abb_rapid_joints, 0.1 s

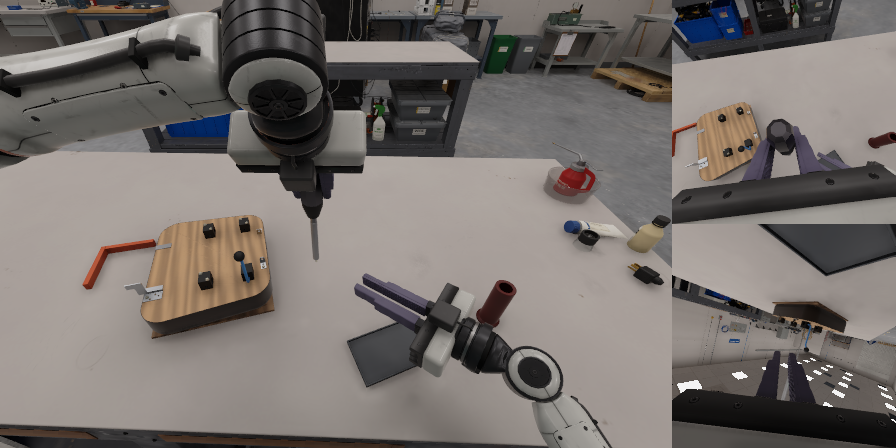R joints -4 20 -14 112 83 -37 111, 481 -40 166, 59 80 -10, -81 58 -12, 15. L joints 100 22 -79 110 66 -98 84, 517 49 347, 60 1 -80, 1 -100 0, 31. Torso joints 377. Base. Camera 154 2 594, 76 2 -66, 3 -100 0
T_ROB_R: MoveAbsJ [-4.3,20.4,-14.2,112.1,82.8,-37.2,111.3], vmax, fine, tool0;
T_ROB_R: g_MoveTo 14.5;
T_ROB_L: MoveAbsJ [99.6,22.4,-79.0,109.8,66.0,-98.4,83.9], vmax, fine, tool0;
T_ROB_L: g_MoveTo 30.7;
Set_torso [376.7];
Set_base [0.0,0.0,0.0];

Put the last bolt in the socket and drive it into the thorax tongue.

T_ROB_R: MoveAbsJ [-3.1,25.4,-13.2,116.7,73.8,-39.2,118.5], vmax, fine, tool0;
T_ROB_L: MoveAbsJ [100.7,28.6,-76.3,112.3,68.6,-99.3,80.0], vmax, fine, tool0;
T_ROB_L: g_MoveTo 21.1;
